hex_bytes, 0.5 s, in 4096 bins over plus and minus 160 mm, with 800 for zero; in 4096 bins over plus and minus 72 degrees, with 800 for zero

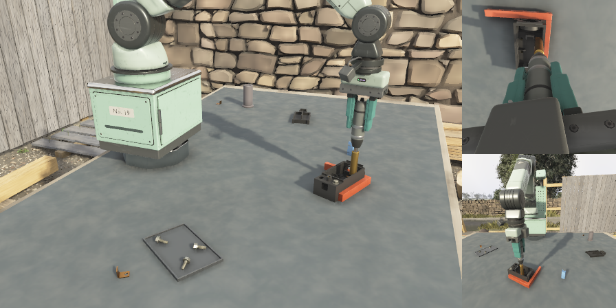R 297 306 880, 0 100 1, 84 0 -54, 30. Camera 476, 0 40 92, 100 1 0

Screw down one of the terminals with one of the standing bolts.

7F381983A800800800C93
